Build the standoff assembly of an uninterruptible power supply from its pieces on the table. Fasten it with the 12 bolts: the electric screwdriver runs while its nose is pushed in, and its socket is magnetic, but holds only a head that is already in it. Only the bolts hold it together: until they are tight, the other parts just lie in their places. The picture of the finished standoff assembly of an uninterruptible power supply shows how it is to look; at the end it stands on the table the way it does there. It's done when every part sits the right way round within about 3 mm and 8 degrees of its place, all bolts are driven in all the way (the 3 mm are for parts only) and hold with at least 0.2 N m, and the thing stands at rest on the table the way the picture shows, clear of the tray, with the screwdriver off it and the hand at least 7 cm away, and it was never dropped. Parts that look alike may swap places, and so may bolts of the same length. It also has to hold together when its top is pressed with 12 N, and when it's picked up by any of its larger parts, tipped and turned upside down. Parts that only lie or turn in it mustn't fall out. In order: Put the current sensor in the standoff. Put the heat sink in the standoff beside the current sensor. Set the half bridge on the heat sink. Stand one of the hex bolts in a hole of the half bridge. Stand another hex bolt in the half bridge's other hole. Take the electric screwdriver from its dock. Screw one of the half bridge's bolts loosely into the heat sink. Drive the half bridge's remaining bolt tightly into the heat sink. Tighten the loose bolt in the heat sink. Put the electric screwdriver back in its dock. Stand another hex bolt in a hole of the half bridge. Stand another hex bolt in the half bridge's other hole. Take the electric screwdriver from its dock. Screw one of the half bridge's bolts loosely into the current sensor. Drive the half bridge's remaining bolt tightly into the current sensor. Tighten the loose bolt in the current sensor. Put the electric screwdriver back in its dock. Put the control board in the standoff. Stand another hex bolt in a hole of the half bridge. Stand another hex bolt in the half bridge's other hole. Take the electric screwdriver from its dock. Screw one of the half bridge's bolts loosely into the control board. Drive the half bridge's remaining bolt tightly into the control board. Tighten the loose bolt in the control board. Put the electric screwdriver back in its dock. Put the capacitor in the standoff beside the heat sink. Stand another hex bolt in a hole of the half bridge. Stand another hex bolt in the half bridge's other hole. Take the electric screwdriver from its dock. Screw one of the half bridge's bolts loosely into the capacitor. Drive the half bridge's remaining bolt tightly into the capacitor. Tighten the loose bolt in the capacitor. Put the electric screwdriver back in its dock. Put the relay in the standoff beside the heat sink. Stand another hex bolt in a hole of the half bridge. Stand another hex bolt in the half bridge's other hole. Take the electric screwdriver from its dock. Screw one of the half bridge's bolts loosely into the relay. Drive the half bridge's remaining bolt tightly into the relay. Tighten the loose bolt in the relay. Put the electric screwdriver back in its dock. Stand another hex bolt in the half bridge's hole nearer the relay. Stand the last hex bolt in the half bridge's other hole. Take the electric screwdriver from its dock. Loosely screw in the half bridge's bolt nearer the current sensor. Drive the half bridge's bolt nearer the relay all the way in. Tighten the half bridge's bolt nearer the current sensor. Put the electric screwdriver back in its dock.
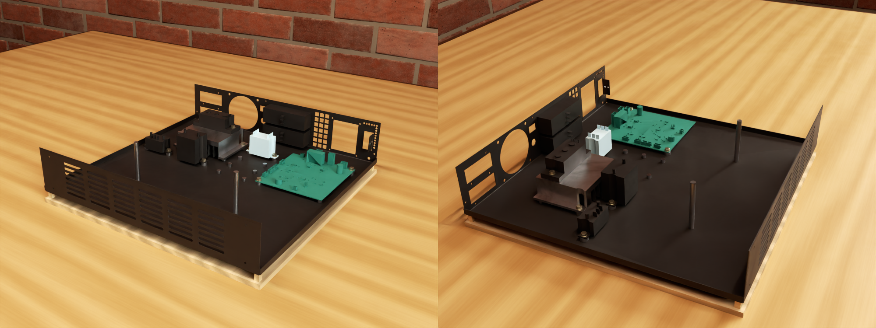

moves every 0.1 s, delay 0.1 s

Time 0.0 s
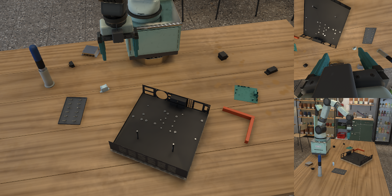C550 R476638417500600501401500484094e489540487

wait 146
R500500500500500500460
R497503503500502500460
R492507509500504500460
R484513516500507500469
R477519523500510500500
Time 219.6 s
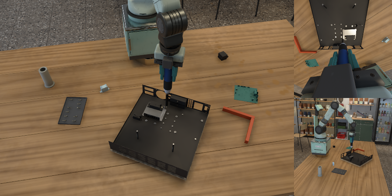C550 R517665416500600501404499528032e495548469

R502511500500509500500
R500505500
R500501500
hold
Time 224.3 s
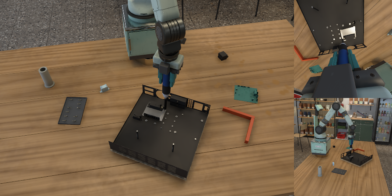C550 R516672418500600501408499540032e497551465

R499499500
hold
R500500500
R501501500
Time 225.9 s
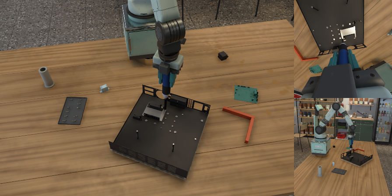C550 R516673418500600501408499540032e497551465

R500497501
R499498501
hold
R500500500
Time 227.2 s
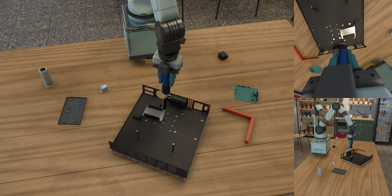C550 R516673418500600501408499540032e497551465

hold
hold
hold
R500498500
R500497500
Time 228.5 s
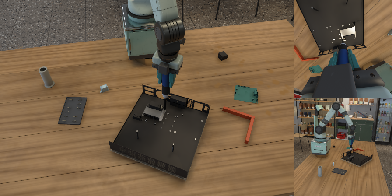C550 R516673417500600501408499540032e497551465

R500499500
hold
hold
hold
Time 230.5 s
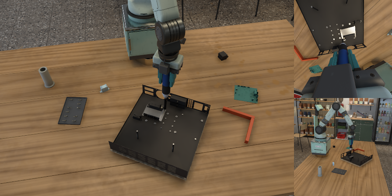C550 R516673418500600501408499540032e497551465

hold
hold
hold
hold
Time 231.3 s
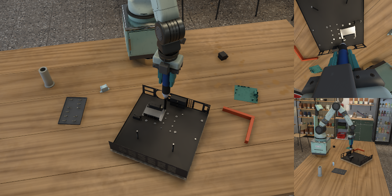C550 R516673418500600501408499540032e497551465

R501496500
R503494499
R503492497
R503491495
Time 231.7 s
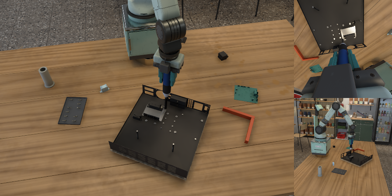C550 R517671418500600501408499540032e497550466

R502493496
R501496498
hold
hold
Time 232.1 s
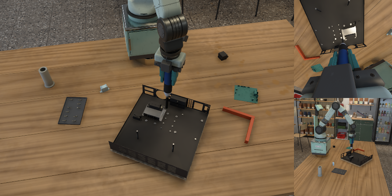C550 R517669416500600501408499540032e497550467

hold
hold
hold
hold
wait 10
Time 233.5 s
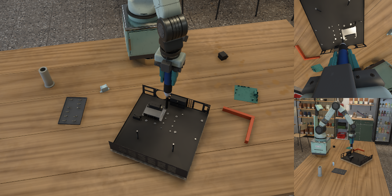C550 R517669416500600501408499540032e497550467

hold
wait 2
R500500500
R499502501
R499503502
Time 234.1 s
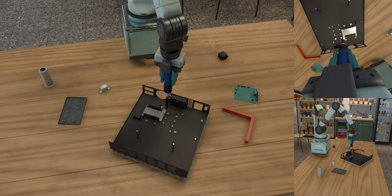C550 R517669416500600501408499540032e497550467

R499503502
R499503501
R498503501
R498502501
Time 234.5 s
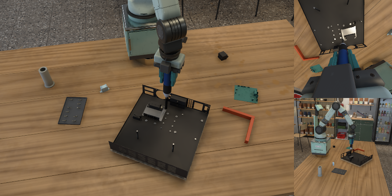C550 R517671417500600501408499540032e497550466

R498501501
R498501501
R499501501
hold
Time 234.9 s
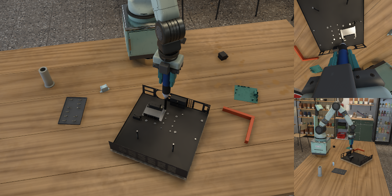C550 R516672417500600501408499540032e497551465

R500500500
R500501500
R500501500
R500499500
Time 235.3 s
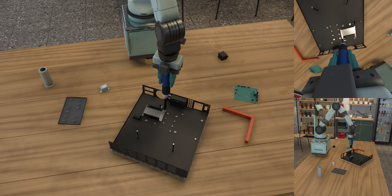C550 R516673417500600501408499540032e497551465

hold
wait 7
R500497500
hold
R499498500
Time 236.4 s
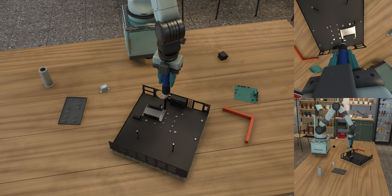C550 R516672417500600501408499540032e497551465

hold
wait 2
R500500500
R500501500
R500502501
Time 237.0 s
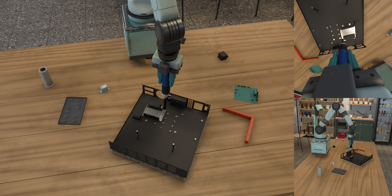C550 R516672417500600501408499540032e497551465

hold
R500499500
hold
hold
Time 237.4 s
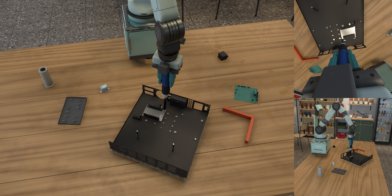C550 R516673418500600501408499540032e497551465

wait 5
R500498500
R500497500
hold
R500498499
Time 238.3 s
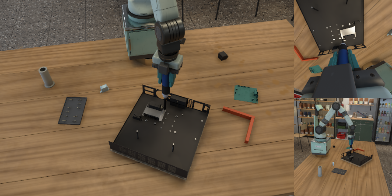C550 R516672417500600501408499540032e497551465

hold
R500500500
hold
R500501501
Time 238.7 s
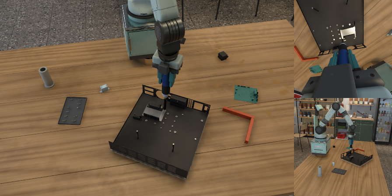C550 R516672417500600501408499540032e497551465

R500501500
R500502500
R500499500
hold
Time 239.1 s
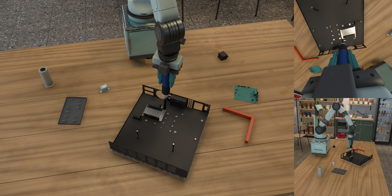C550 R516673417500600501408499540032e497551465

hold
hold
hold
hold
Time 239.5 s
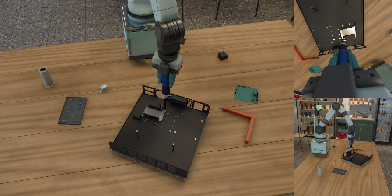C550 R516673417500600501408499540032e497551465

hold
hold
hold
R500497499
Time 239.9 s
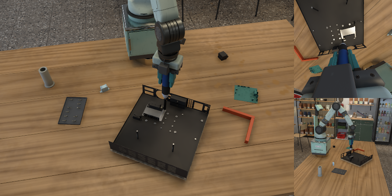C550 R516673417500600501408499540032e497551465

hold
R501498499
hold
hold
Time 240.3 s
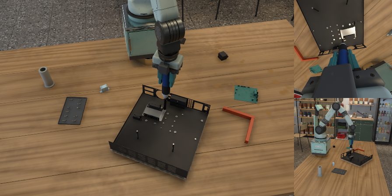C550 R516672417500600501408499540032e497551465

R500500500
R500501500
R500501500
R500501500
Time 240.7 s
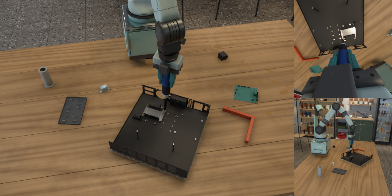C550 R516673417500600501408499540032e497551465

R500499500
hold
hold
hold
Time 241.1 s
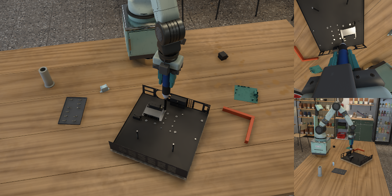C550 R516673417500600501408499540032e497551465

hold
hold
hold
hold
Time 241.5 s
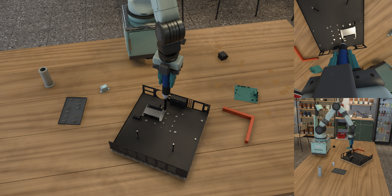C550 R516673417500600501408499540032e497551465

hold
R499497500
hold
R500498501
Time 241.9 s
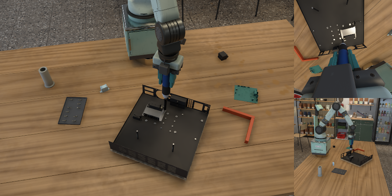C550 R516672417500600501408499540032e497551465

R501499502
hold
hold
R500500500
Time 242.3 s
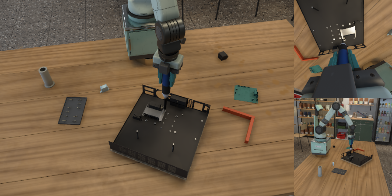C550 R516672418500600501408499540032e497551465

R500501500
R500502500
hold
R500501500
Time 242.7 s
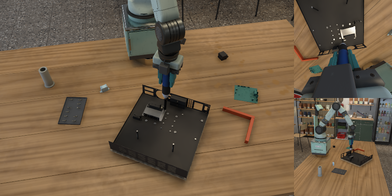C550 R516673418500600501408499540032e497551465

R500501500
R500501500
R500501500
hold
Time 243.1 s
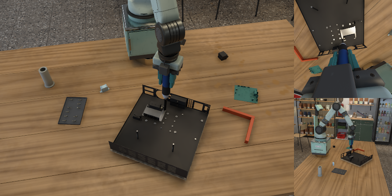C550 R516674418500600501408499540032e497551464

hold
hold
hold
hold
